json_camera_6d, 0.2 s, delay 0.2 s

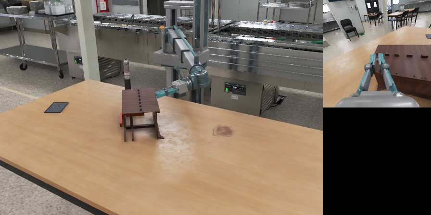R -13 -61 1495, -90 34 -27, -36 -25 90, 7. Base. Camera 763, -3 -92 -40
{"arm": {"position": [-0.013, -0.061, 1.495], "rotation": [-0.237, -0.906, -0.349, -0.359, -0.252, 0.899], "gripper": 0.007}, "base": [0.000, 0.000, 0.000]}

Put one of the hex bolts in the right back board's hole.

{"arm": {"position": [-0.004, -0.020, 1.490], "rotation": [-0.141, -0.883, -0.449, -0.432, -0.353, 0.830], "gripper": 0.006}, "base": [0.000, 0.000, 0.000]}
